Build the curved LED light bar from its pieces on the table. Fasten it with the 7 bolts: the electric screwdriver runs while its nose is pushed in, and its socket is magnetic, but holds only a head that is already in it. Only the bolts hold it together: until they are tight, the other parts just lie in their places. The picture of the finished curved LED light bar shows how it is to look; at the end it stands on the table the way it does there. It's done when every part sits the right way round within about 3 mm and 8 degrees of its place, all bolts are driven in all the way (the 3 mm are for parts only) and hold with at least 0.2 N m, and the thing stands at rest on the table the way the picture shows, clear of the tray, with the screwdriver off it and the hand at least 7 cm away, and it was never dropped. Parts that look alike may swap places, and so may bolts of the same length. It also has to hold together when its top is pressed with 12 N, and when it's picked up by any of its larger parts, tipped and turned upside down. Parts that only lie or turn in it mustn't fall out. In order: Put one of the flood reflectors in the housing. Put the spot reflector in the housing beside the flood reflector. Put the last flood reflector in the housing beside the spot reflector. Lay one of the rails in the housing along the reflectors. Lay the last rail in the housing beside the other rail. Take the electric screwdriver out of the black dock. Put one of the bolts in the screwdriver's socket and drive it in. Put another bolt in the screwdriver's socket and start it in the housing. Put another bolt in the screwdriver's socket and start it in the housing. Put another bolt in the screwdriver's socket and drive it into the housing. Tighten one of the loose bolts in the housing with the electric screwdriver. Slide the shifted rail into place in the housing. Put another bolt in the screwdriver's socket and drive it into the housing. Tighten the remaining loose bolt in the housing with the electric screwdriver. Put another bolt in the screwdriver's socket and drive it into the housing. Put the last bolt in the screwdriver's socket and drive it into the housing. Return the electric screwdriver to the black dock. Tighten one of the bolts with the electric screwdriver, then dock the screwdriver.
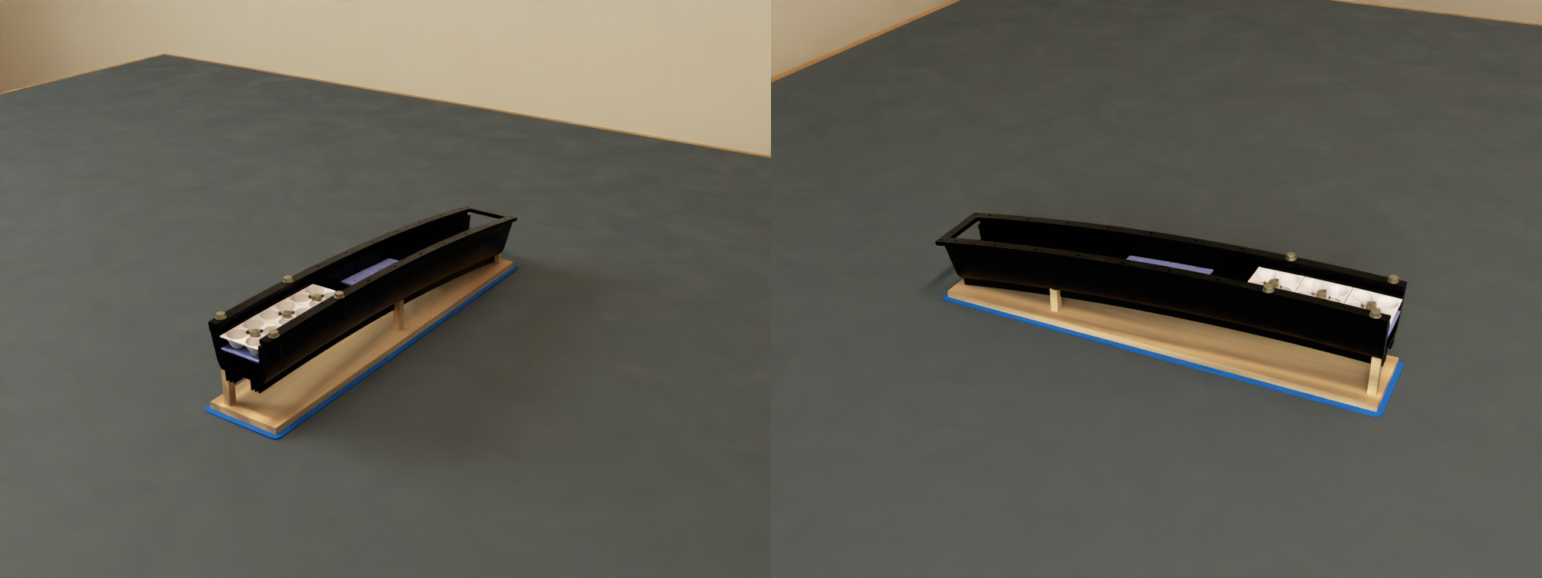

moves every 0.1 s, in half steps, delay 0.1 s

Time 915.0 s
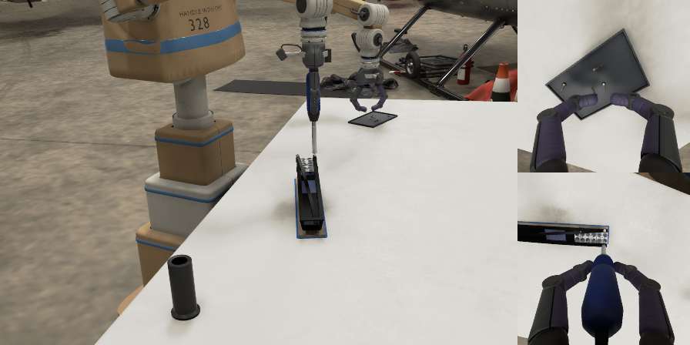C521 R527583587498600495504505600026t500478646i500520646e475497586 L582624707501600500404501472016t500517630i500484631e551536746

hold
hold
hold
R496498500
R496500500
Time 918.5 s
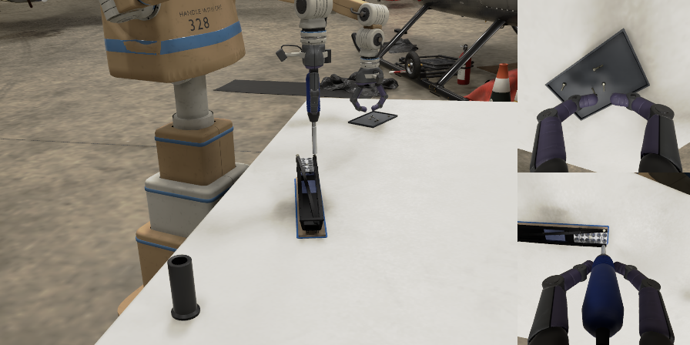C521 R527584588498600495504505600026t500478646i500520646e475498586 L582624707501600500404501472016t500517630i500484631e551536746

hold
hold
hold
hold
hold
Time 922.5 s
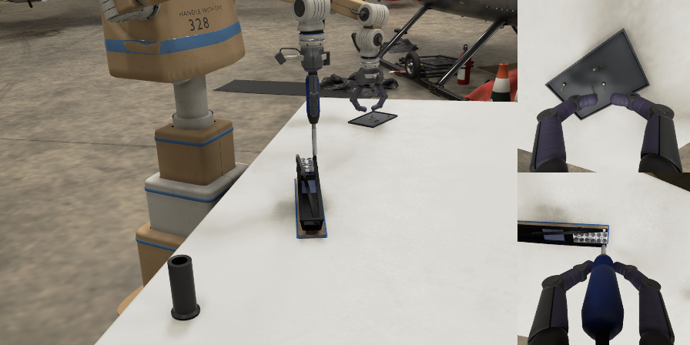C521 R527585587500600495505505600026t500478646i500520646e475498584 L582624707501600500404501472016t500517630i500484631e551536746

hold
hold
hold
hold
hold
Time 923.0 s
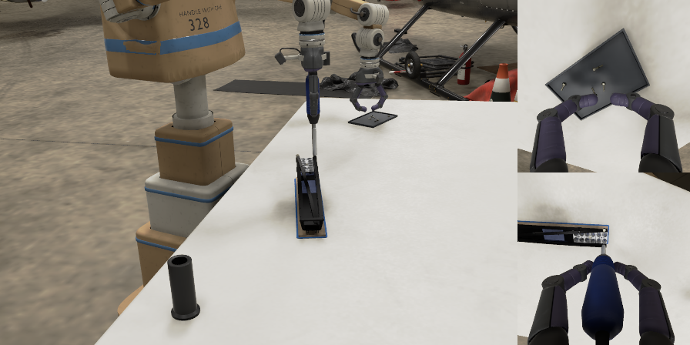C521 R527585587500600495505505600026t500478646i500520646e475498584 L582624707501600500404501472016t500517630i500484631e551536746

hold
hold
hold
hold
Ri500477491
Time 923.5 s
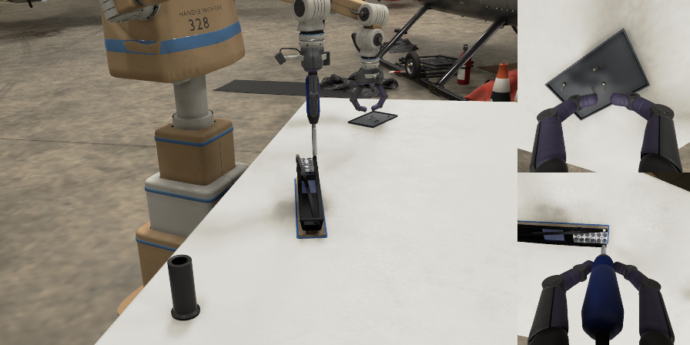C521 R527585587500600495505505600026t500478646i500520646e475498584 L582624707501600500404501472016t500517630i500484631e551536746

hold
hold
hold
hold
hold
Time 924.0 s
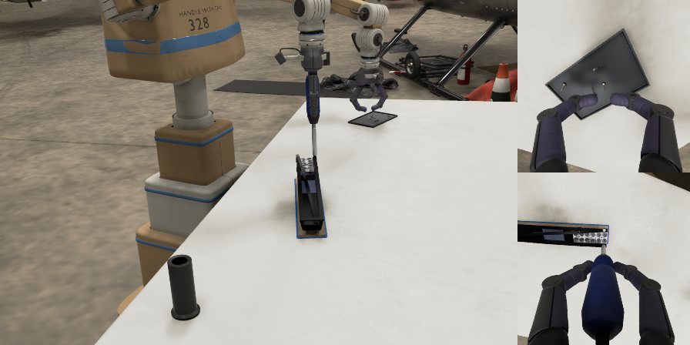C521 R527585587500600495505505600026t500478646i500520646e475498584 L582624707501600500404501472016t500517630i500484631e551536746

hold
hold
hold
hold
hold
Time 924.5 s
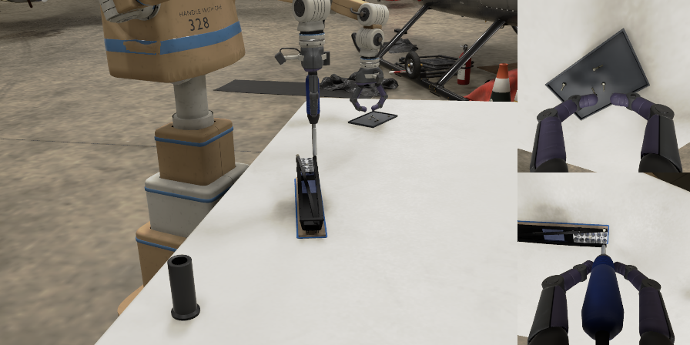C521 R527585587500600495505505600026t500478646i500520646e475498584 L582624707501600500404501472016t500517630i500484631e551536746

hold
hold
hold
hold
hold
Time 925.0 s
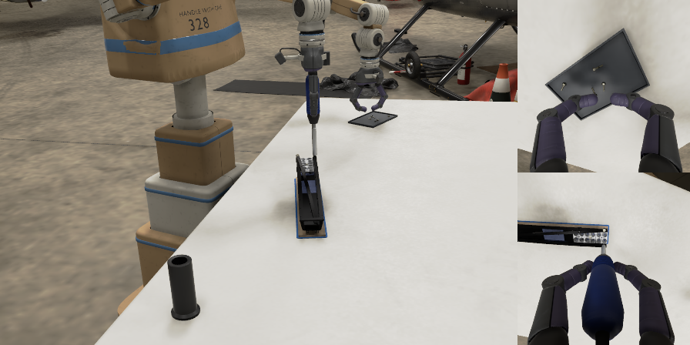C521 R527585587500600495505505600026t500478646i500520646e475498584 L582624707501600500404501472016t500517630i500484631e551536746

hold
hold
hold
hold
hold
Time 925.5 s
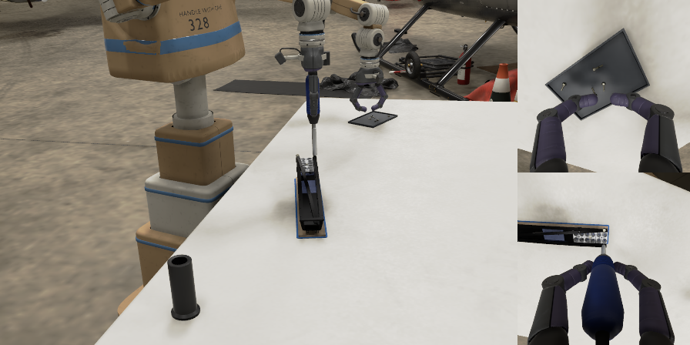C521 R527585587500600495505505600026t500478646i500520646e475498584 L582624707501600500404501472016t500517630i500484631e551536746

hold
Rt500516494
hold
hold
hold
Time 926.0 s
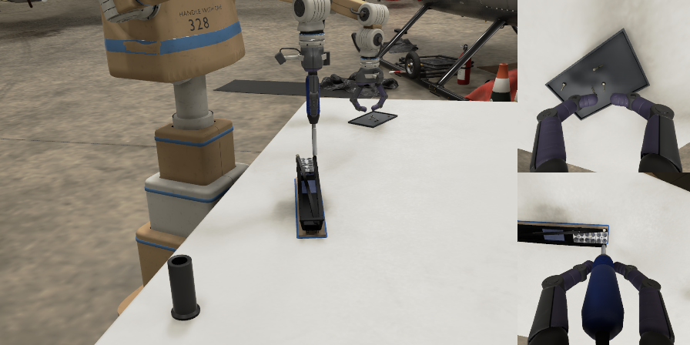C521 R527585587500600495505505600026t500478646i500520646e475498584 L582624707501600500404501472016t500517630i500484631e551536746

hold
hold
hold
hold
hold
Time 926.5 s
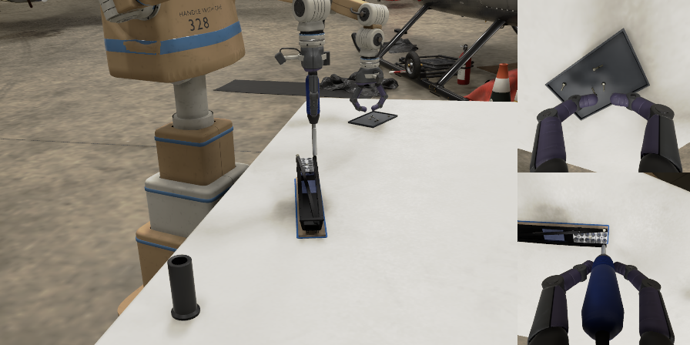C521 R527585587500600495505505600026t500478646i500520646e475498584 L582624707501600500404501472016t500517630i500484631e551536746

hold
hold
hold
hold
hold
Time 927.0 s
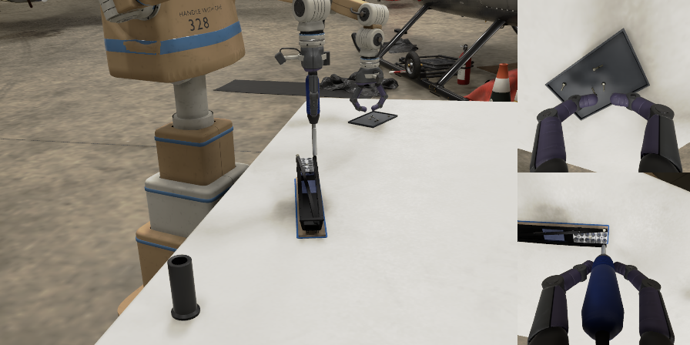C521 R527585587500600495505505600026t500478646i500520646e475498584 L582624707501600500404501472016t500517630i500484631e551536746

hold
hold
hold
hold
hold
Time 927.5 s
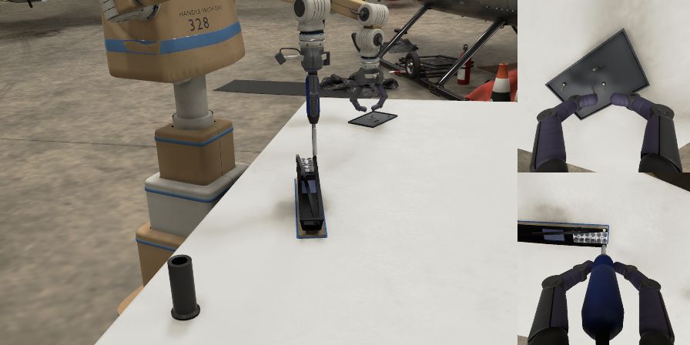C521 R527585587500600495505505600026t500478646i500520646e475498584 L582624707501600500404501472016t500517630i500484631e551536746

hold
hold
hold
hold
hold
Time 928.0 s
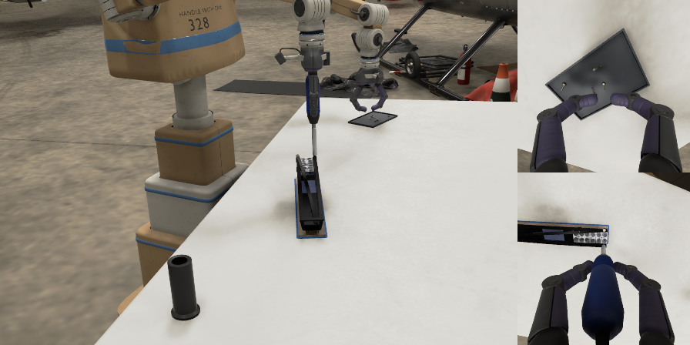C521 R527585587500600495505505600026t500478646i500520646e475498584 L582624707501600500404501472016t500517630i500484631e551536746

hold
hold
hold
hold
hold
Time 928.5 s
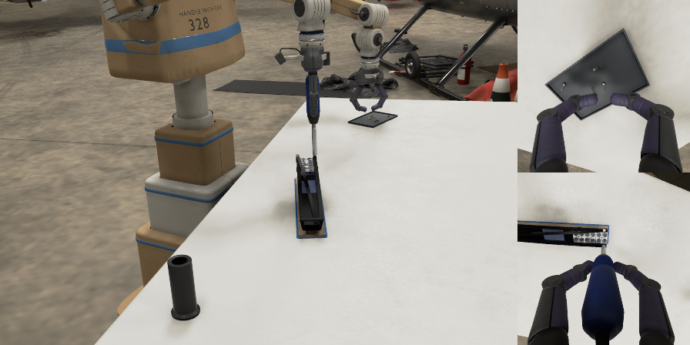C521 R527585587500600495505505600026t500478646i500520646e475498584 L582624707501600500404501472016t500517630i500484631e551536746

hold
hold
hold
hold
hold
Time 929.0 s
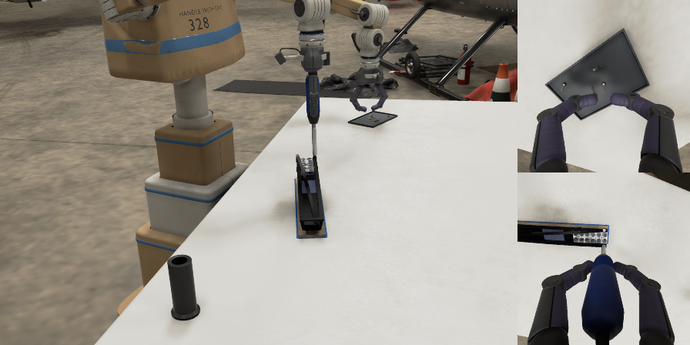C521 R527585587500600495505505600026t500478646i500520646e475498584 L582624707501600500404501472016t500517630i500484631e551536746

hold
hold
hold
hold
hold
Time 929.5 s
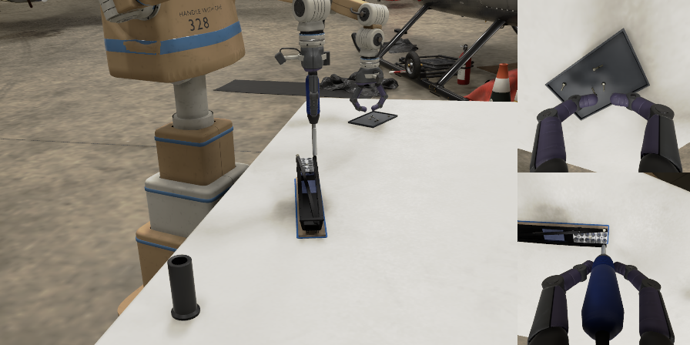C521 R527585587500600495505505600026t500478646i500520646e475498584 L582624707501600500404501472016t500517630i500484631e551536746

hold
hold
hold
hold
hold
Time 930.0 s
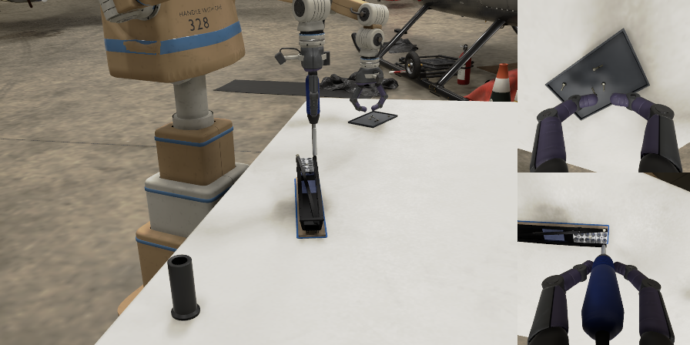C521 R527585587500600495505505600026t500478646i500520646e475498584 L582624707501600500404501472016t500517630i500484631e551536746

hold
hold
hold
hold
hold
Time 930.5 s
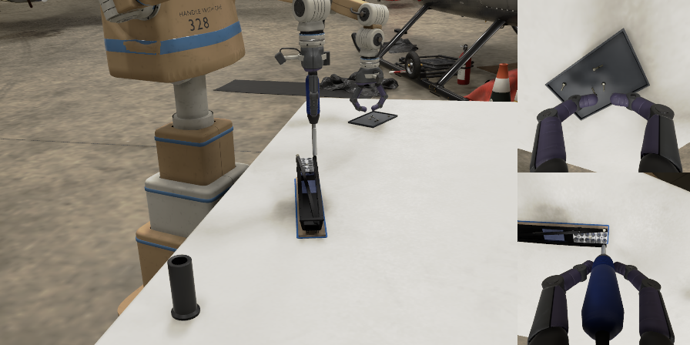C521 R527585587500600495505505600026t500478646i500520646e475498584 L582624707501600500404501472016t500517630i500484631e551536746

hold
hold
hold
hold
hold
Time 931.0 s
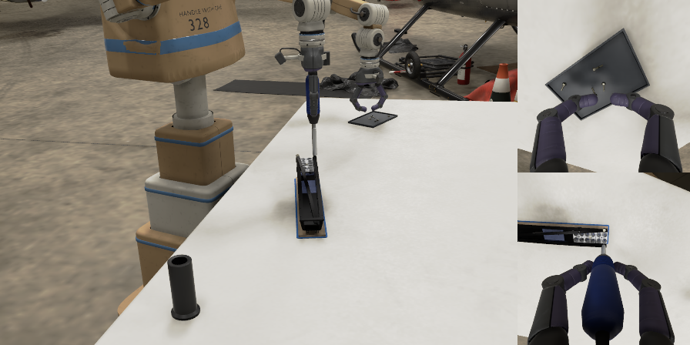C521 R527585587500600495505505600026t500478646i500520646e475498584 L582624707501600500404501472016t500517630i500484631e551536746

hold
hold
hold
hold
hold
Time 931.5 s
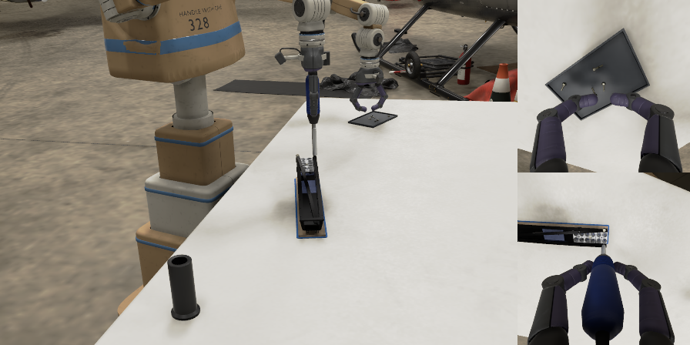C521 R527585587500600495505505600026t500478646i500520646e475498584 L582624707501600500404501472016t500517630i500484631e551536746

hold
hold
hold
hold
hold
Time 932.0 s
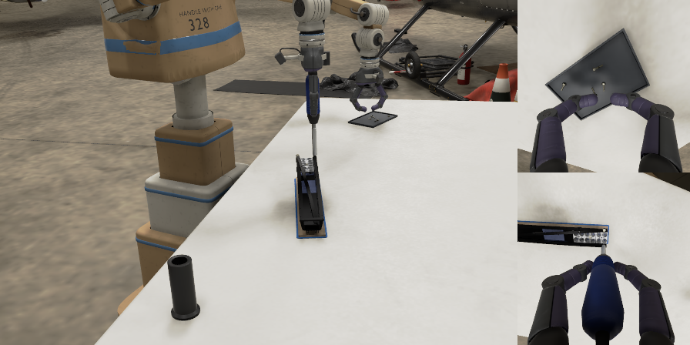C521 R527585587500600495505505600026t500478646i500520646e475498584 L582624707501600500404501472016t500517630i500484631e551536746

hold
hold
hold
hold
hold
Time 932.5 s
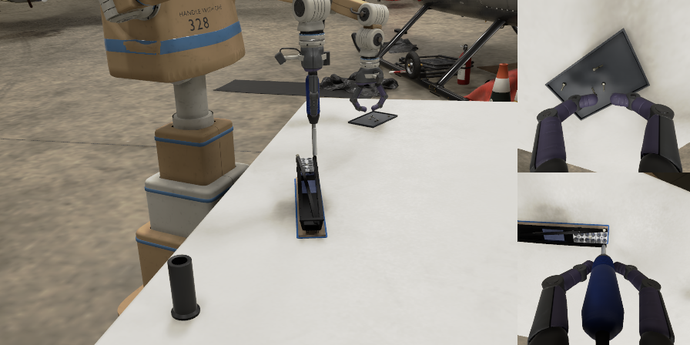C521 R527585587500600495505505600026t500478646i500520646e475498584 L582624707501600500404501472016t500517630i500484631e551536746

hold
hold
hold
hold
hold
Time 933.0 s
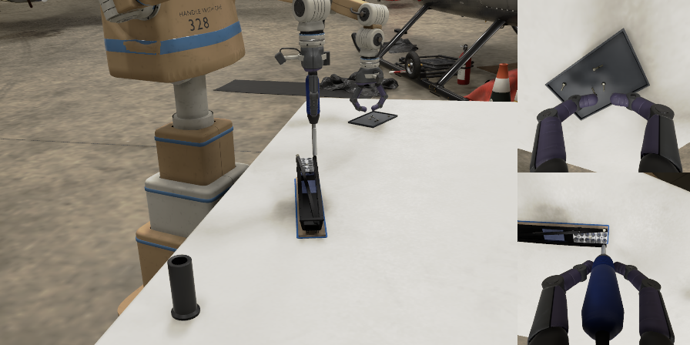C521 R527585587500600495505505600026t500478646i500520646e475498584 L582624707501600500404501472016t500517630i500484631e551536746

hold
hold
hold
hold
hold
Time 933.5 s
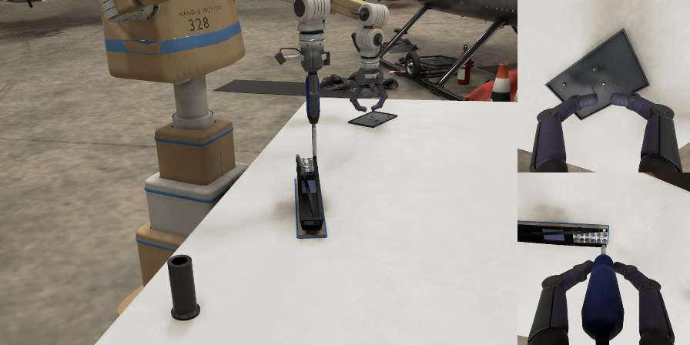C521 R527585587500600495505505600026t500478646i500520646e475498584 L582624707501600500404501472016t500517630i500484631e551536746

hold
hold
hold
hold
hold
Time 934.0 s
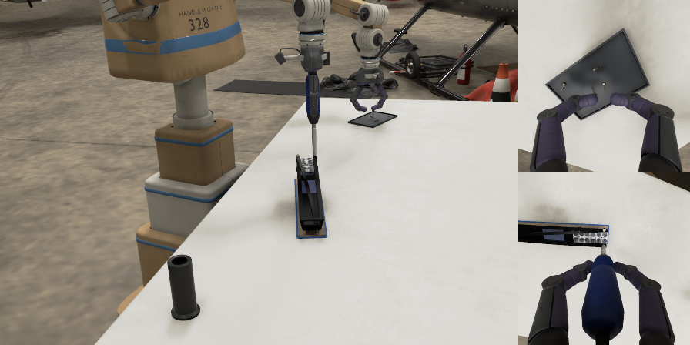C521 R527585587500600495505505600026t500478646i500520646e475498584 L582624707501600500404501472016t500517630i500484631e551536746

hold
hold
hold
hold
hold
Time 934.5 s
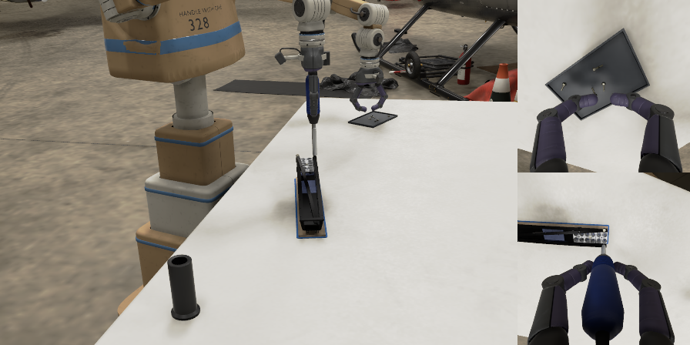C521 R527585587500600495505505600026t500478646i500520646e475498584 L582624707501600500404501472016t500517630i500484631e551536746

hold
hold
hold
hold
hold
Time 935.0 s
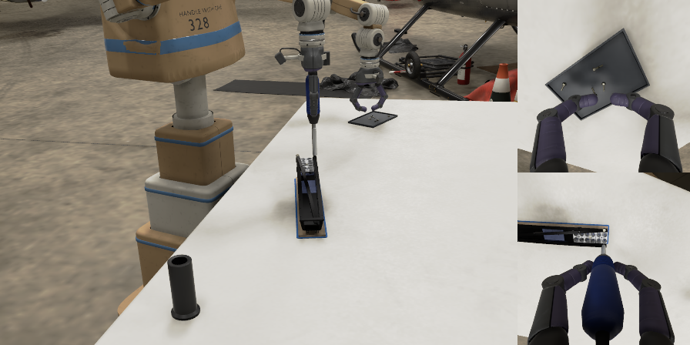C521 R527585587500600495505505600026t500478646i500520646e475498584 L582624707501600500404501472016t500517630i500484631e551536746

hold
hold
hold
hold
hold
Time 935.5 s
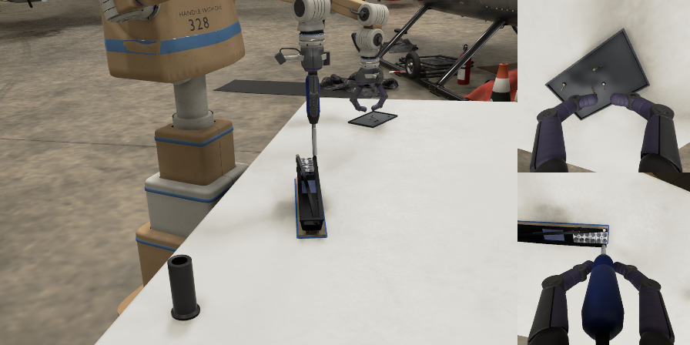C521 R527585587500600495505505600026t500478646i500520646e475498584 L582624707501600500404501472016t500517630i500484631e551536746

hold
hold
hold
hold
hold
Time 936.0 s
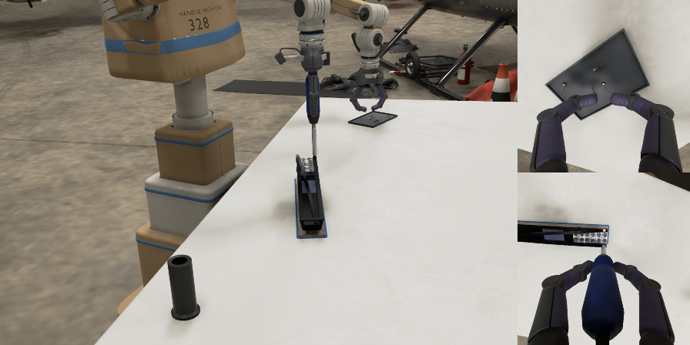C521 R527585587500600495505505600026t500478646i500520646e475498584 L582624707501600500404501472016t500517630i500484631e551536746

hold
hold
hold
hold
hold
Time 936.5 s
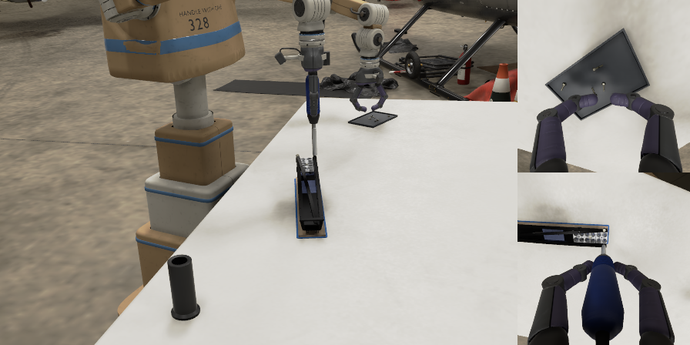C521 R527585587500600495505505600026t500478646i500520646e475498584 L582624707501600500404501472016t500517630i500484631e551536746

hold
hold
hold
hold
hold
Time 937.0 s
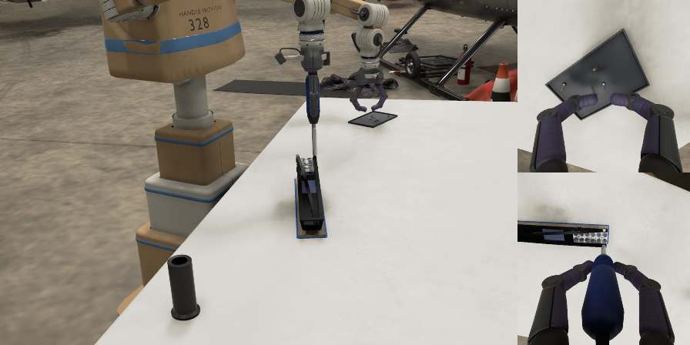C521 R527585587500600495505505600026t500478646i500520646e475498584 L582624707501600500404501472016t500517630i500484631e551536746

hold
hold
hold
hold
hold
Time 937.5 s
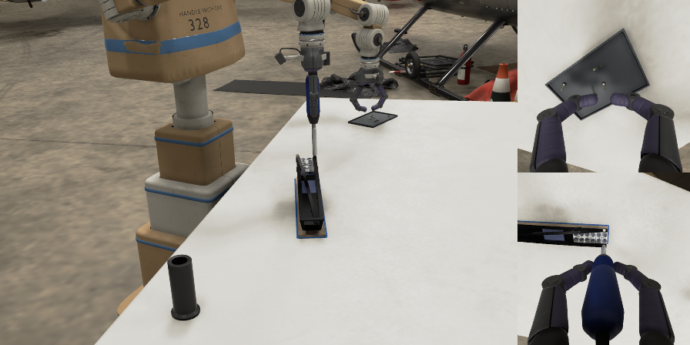C521 R527585587500600495505505600026t500478646i500520646e475498584 L582624707501600500404501472016t500517630i500484631e551536746

hold
hold
hold
hold
hold
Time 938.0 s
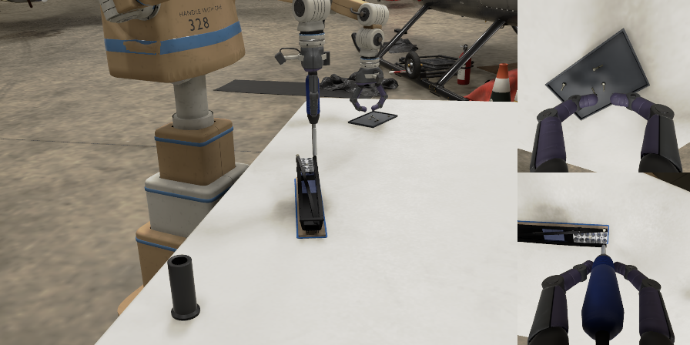C521 R527585587500600495505505600026t500478646i500520646e475498584 L582624707501600500404501472016t500517630i500484631e551536746

hold
hold
hold
hold
hold
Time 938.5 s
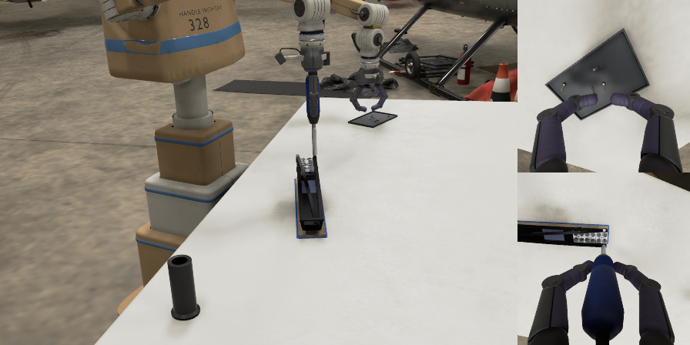C521 R527585587500600495505505600026t500478646i500520646e475498584 L582624707501600500404501472016t500517630i500484631e551536746

hold
hold
hold
hold
hold
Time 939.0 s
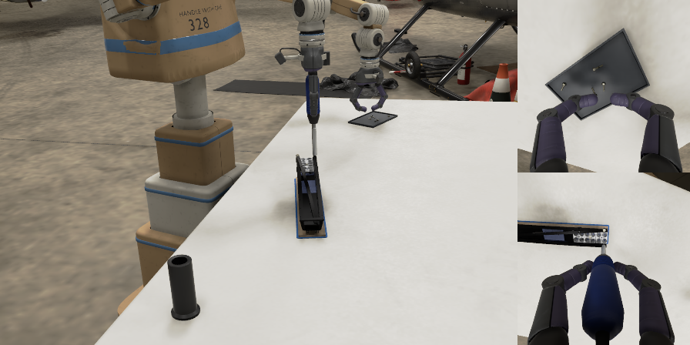C521 R527585587500600495505505600026t500478646i500520646e475498584 L582624707501600500404501472016t500517630i500484631e551536746

hold
hold
hold
hold
hold
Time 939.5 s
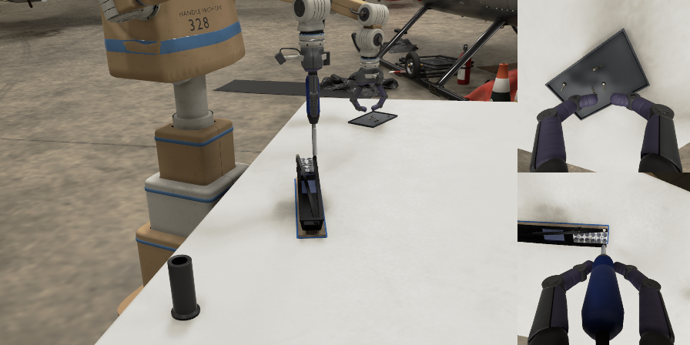C521 R527585587500600495505505600026t500478646i500520646e475498584 L582624707501600500404501472016t500517630i500484631e551536746

hold
hold
hold
hold
hold
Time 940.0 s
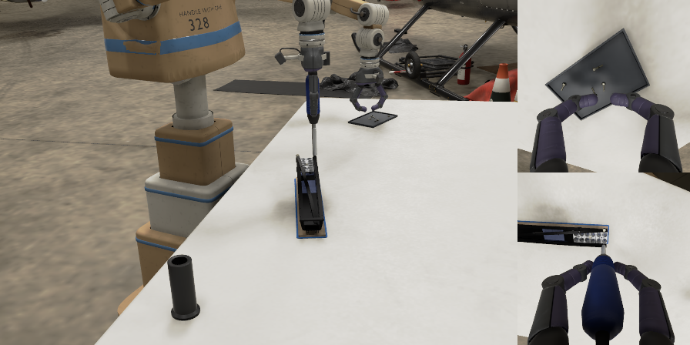C521 R527585587500600495505505600026t500478646i500520646e475498584 L582624707501600500404501472016t500517630i500484631e551536746

hold
hold
hold
hold
hold
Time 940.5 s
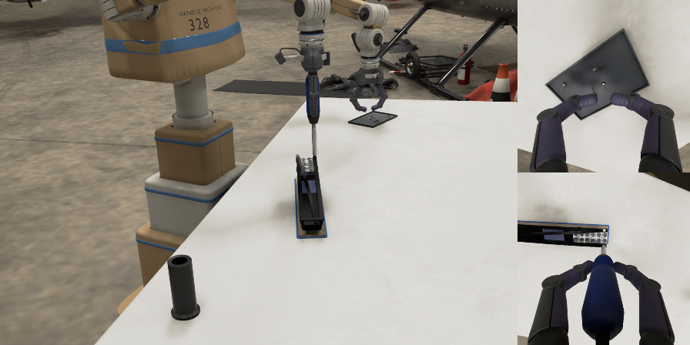C521 R527585587500600495505505600026t500478646i500520646e475498584 L582624707501600500404501472016t500517630i500484631e551536746

hold
hold
hold
hold
hold
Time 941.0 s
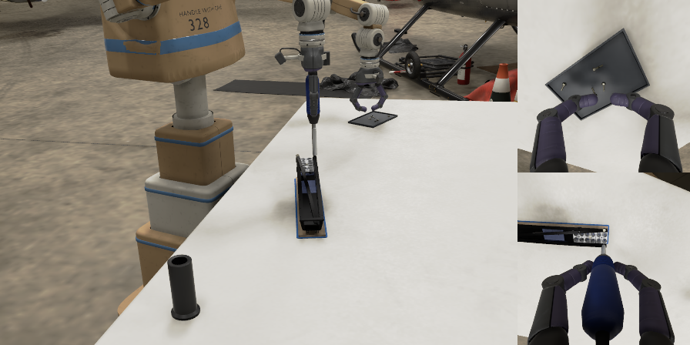C521 R527585587500600495505505600026t500478646i500520646e475498584 L582624707501600500404501472016t500517630i500484631e551536746

hold
hold
hold
hold
hold
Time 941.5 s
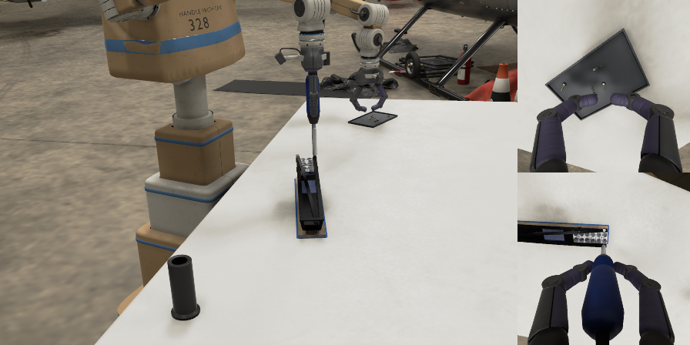C521 R527585587500600495505505600026t500478646i500520646e475498584 L582624707501600500404501472016t500517630i500484631e551536746

hold
hold
hold
hold
hold
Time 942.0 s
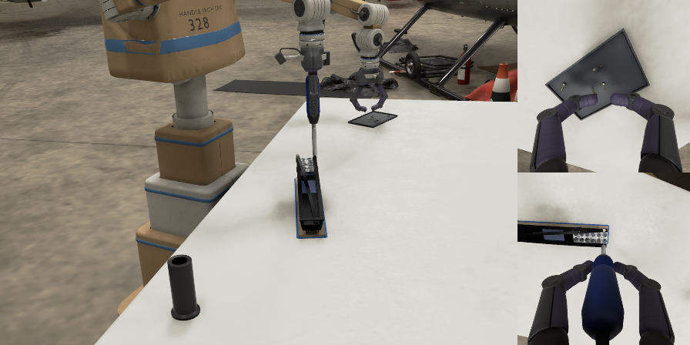C521 R527585587500600495505505600026t500478646i500520646e475498584 L582624707501600500404501472016t500517630i500484631e551536746

hold
hold
hold
hold
hold
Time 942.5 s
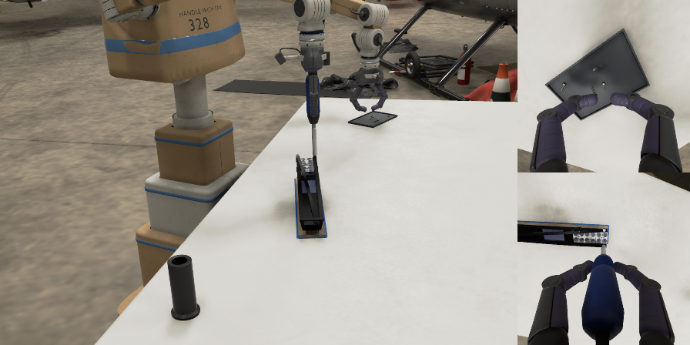C521 R527585587500600495505505600026t500478646i500520646e475498584 L582624707501600500404501472016t500517630i500484631e551536746

hold
hold
Lt500498500i500501500
R495496502 L495506498t500498499i500503499
R495488502 L493520497t500496498i500506497
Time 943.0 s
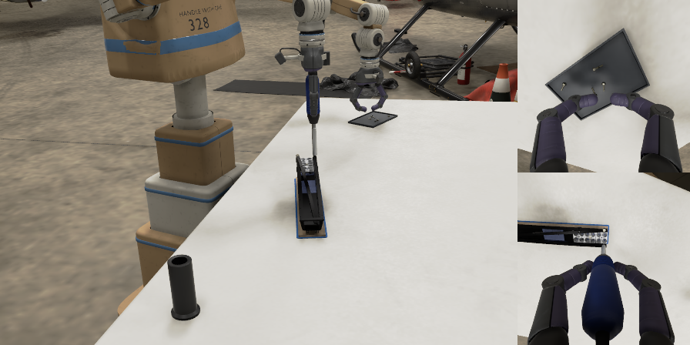C521 R527585587500600495505505600026t500478646i500520646e475498584 L582624707501600500404501472015t500516630i500485630e551536746

R495482502t500517494 L493526497t500499500i500501500
R496476500 L493522497i500499501
R496466500 L494510499t500501501
R496460500t500516494 L496502500
R495452502
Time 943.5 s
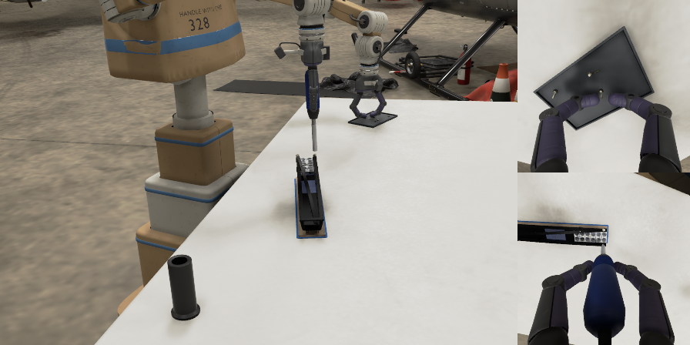C521 R527581588499600495505505600026t500478646i500521646e474496584 L581629706501600500404501472011t500514630i500486630e551539745

R495448502e496466518
R496458500
hold
hold
hold
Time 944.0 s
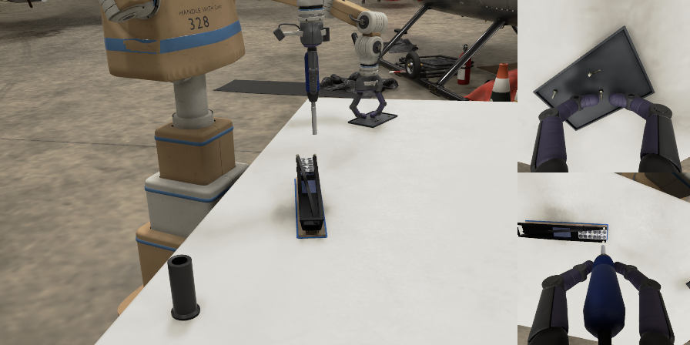C521 R527571588499600496504504600026t500478646i500521646e473489587 L581630707501600500404501472012t500515630i500486630e550538745

hold
hold
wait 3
L497500501
L497502501
L496502500
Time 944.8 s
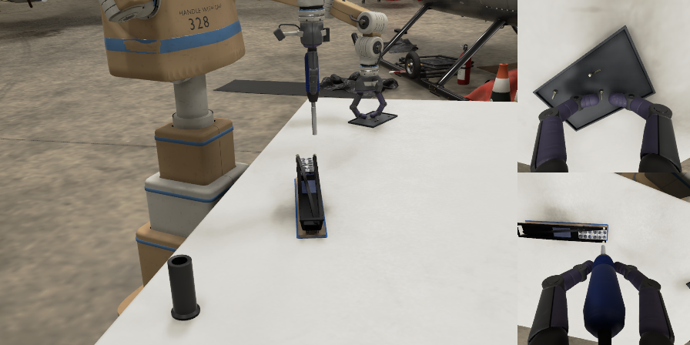C521 R527571588499600496505504600026t500478646i500521646e473489587 L581630707501600500404501472012t500515630i500486630e550539745

hold
L496500500
hold
Li500499501
R496496500 Li500498501
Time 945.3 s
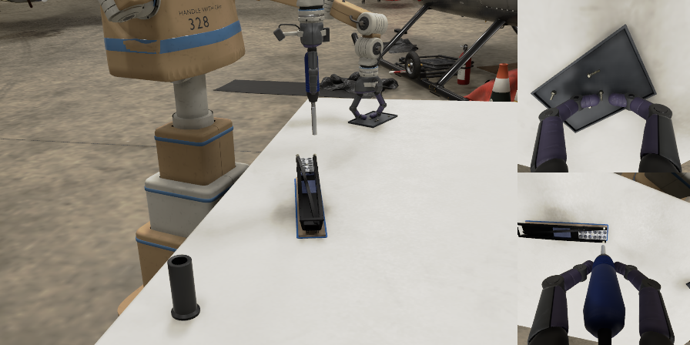C521 R527571588499600496505504600026t500478646i500521646e473489587 L581631707501600500404501472011t500515630i500487630e550539744

hold
Lt500501501
Li500498502e496520494
Li500498502
hold
